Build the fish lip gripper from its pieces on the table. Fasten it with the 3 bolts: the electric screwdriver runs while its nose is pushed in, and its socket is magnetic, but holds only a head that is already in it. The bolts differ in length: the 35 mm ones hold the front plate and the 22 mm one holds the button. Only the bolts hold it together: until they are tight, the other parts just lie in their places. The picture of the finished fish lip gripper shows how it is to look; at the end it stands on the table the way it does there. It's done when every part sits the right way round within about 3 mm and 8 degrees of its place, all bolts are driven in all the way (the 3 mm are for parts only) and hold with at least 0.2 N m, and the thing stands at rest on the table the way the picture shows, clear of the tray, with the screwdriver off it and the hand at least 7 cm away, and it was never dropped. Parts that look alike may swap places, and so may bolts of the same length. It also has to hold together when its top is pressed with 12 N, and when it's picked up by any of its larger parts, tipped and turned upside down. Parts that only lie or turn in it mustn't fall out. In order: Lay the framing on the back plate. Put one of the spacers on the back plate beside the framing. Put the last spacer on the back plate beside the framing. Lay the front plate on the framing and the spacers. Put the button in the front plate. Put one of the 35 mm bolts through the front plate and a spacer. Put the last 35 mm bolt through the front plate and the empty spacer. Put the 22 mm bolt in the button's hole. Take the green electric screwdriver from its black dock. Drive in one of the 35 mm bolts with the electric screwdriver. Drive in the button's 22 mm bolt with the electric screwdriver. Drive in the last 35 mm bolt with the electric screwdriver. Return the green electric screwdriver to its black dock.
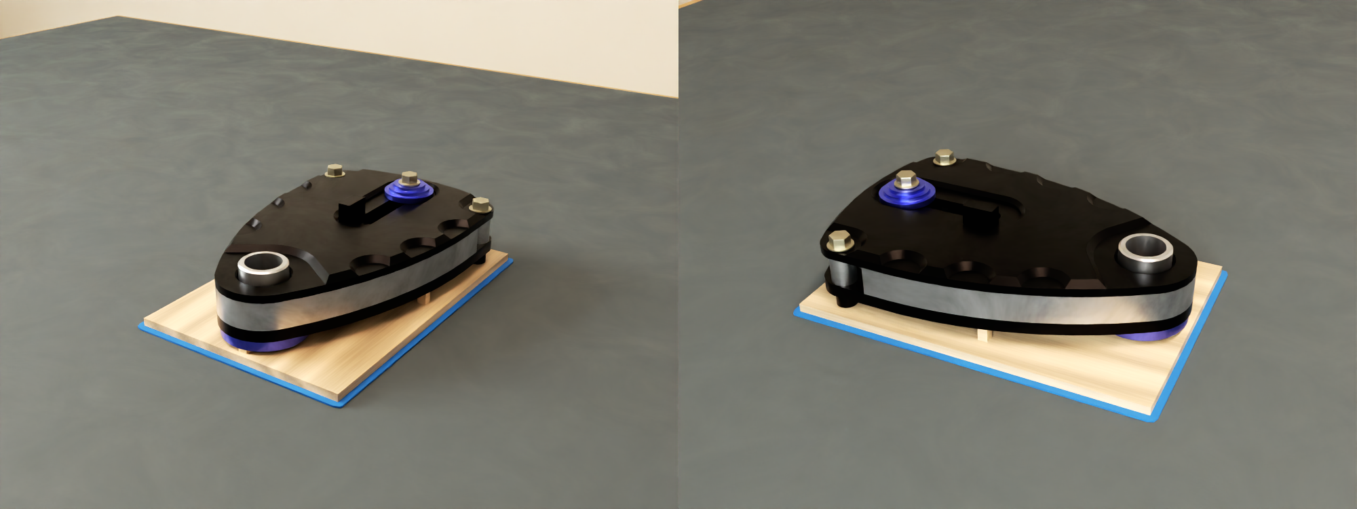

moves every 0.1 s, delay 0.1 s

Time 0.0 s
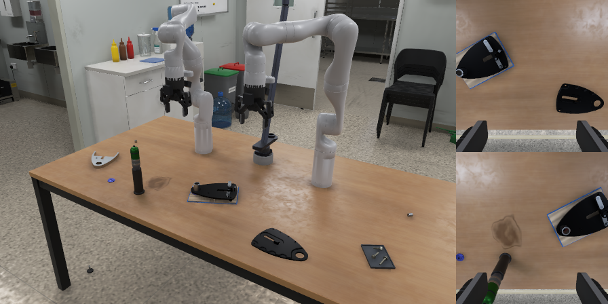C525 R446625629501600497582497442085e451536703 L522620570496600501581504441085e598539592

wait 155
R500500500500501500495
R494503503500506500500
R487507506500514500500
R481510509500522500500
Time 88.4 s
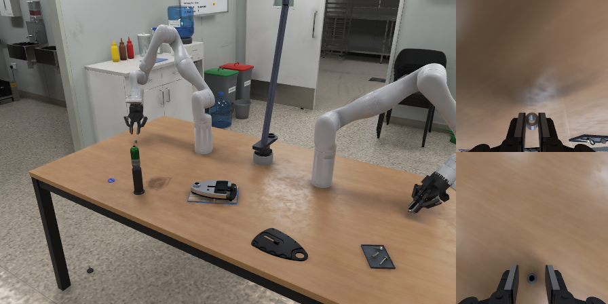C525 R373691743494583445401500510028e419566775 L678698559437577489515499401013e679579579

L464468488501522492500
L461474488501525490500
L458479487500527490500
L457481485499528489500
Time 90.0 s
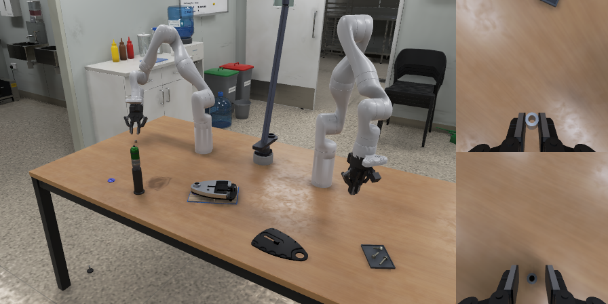C525 R373691743494583445401500510028e419566775 L610673549501599512402503478013e610538594

L459499505489526499500
L459498504490526500500
L459498504490526501500
L460498504489527502500
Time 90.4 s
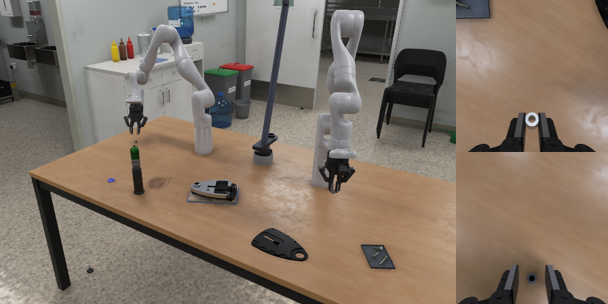C525 R373691743494583445401500510028e419566775 L593673552503600495401504517013e606535606

L460499504489527503500
L459499504490526504500
L460499504491525505500
L461498504492524506500e508500502
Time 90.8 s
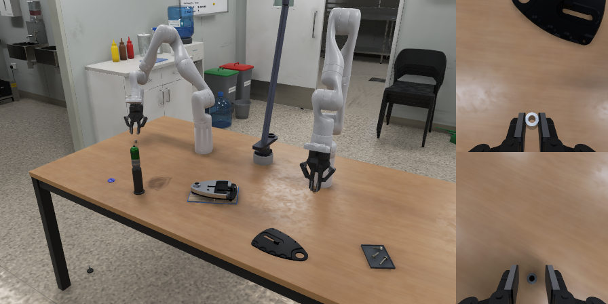C525 R373691743494583445401500510028e419566775 L577673554494598481415506553013e606534613

L464498504493523507500
L465500505494523507500e516502489
L465501506494523507500
L463503507495523508500
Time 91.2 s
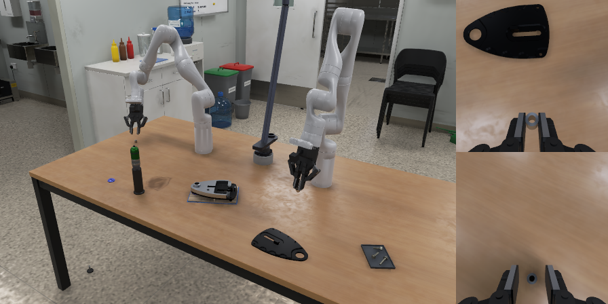C525 R373691743494583445401500510028e419566775 L563673556480595475436506577013e609534612

L465504508495522509500
L465505510496522509500
L462506513497524510500
L460507515497526511500
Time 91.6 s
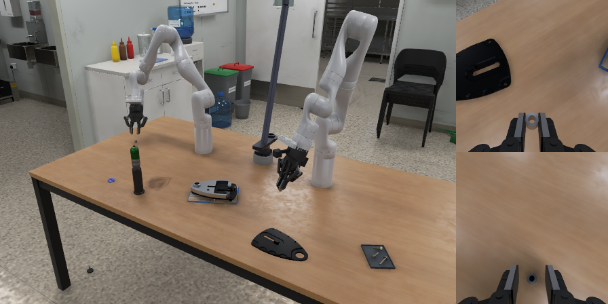C525 R373691743494583445401500510028e419566775 L548674560461590479465506593013e616537600

L460509517498526512500
L460511520499526512500
L460513522500527511500
L461515524501527511500
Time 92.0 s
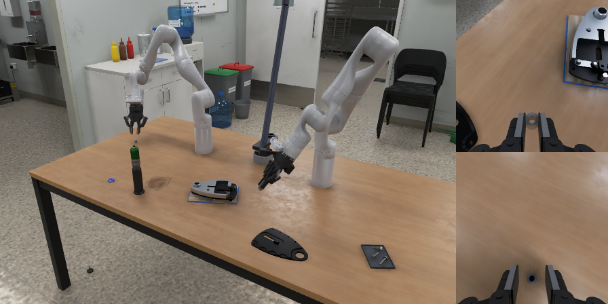C525 R373691743494583445401500510028e419566775 L531679568442582496502507600013e625549574

L462515525502526511500
L464516526503525510500
L466517523504524509500
L472517520504520508500
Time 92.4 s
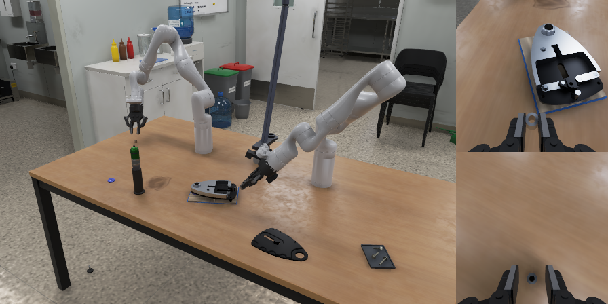C525 R373691743494583445401500510028e419566775 L515685578434572522539507592013e625573546

L478516516503516506500
L485516512502512504500
L490518507502507502500
L495515504501503501500
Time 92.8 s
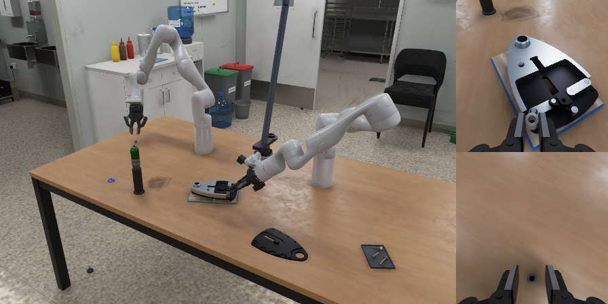C525 R373691743494583445401500510028e419566775 L507693584436565540558507581013e619595531

L498508501
L499501499500500500500
L500500500
hold
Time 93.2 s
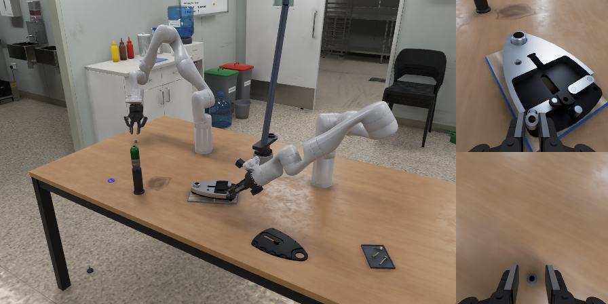C525 R373691743494583445401500510028e419566775 L505696585436565541559507581013e617600529

hold
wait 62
L500502500
L500506500
L499510501
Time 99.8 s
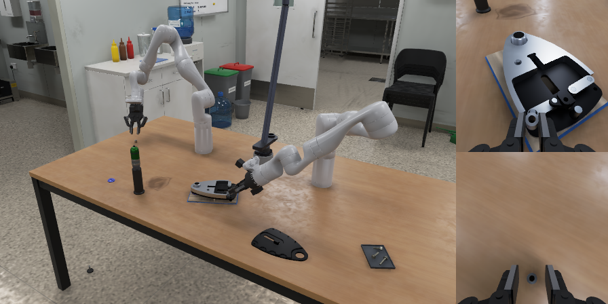C525 R373691743494583445401500510028e419566775 L506696585436565541559507581013e617600529

L499510500
L500508500
L500506500
L499506500
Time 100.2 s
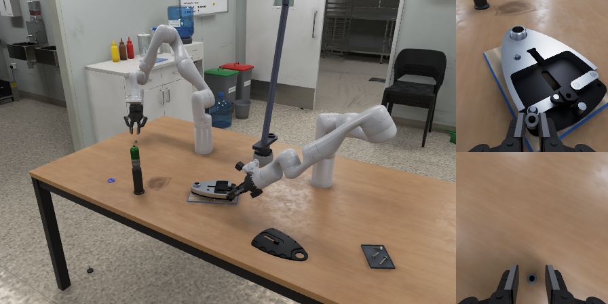C525 R373691743494583445401500510028e419566775 L505699585436565542559507581014e616603528

hold
hold
hold
hold
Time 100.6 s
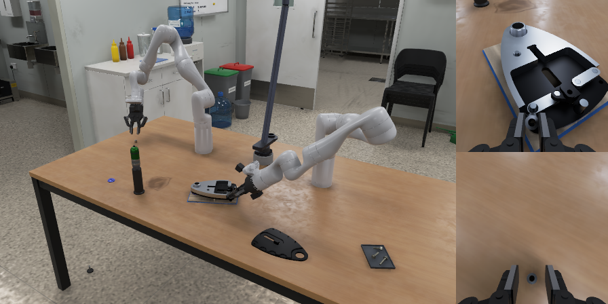C525 R373691743494583445401500510028e419566775 L505700585436565541559507581013e616604527

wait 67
L500500501
L500499501
hold
hold
